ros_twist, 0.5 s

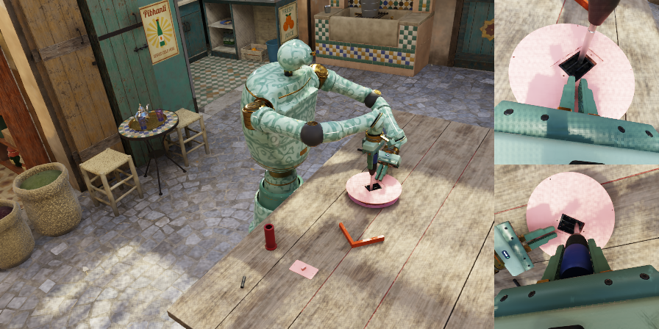R 524 -27 166, 0 -1 -100, 1 -100 1, 37. L 528 42 52, 1 -82 -57, -100 -1 0, 8. Base. Camera 1156 -1445 1173, -59 61 -54, 76 64 -11

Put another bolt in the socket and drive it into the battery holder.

right_twist: {linear: {x: 0.001, y: 0.002, z: 0.034}, angular: {x: 0.00, y: 0.00, z: 0.00}}
right_gripper: {position: 0.020}
left_twist: {linear: {x: 0.000, y: 0.000, z: 0.000}, angular: {x: 0.00, y: 0.00, z: 0.00}}
left_gripper: {position: 0.009}
cmd_vel: {linear: {x: 0.000, y: 0.000}, angular: {z: 0.000}}
